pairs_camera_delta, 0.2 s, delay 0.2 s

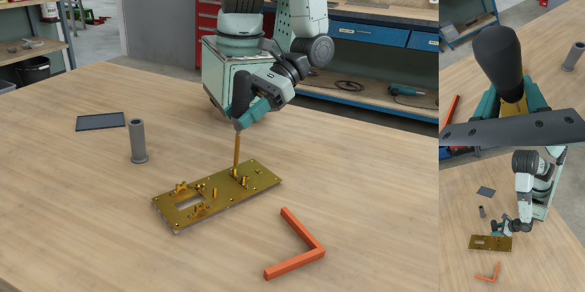R 39 -64 691, -74 66 -11, -54 -48 70, 41. Camera 506, 4 -85 -53

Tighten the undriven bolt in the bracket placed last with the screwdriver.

position x=+7 y=+10 z=+8 rotation rx=+0.1 ry=-0.6 rz=-0.3 grip=-40
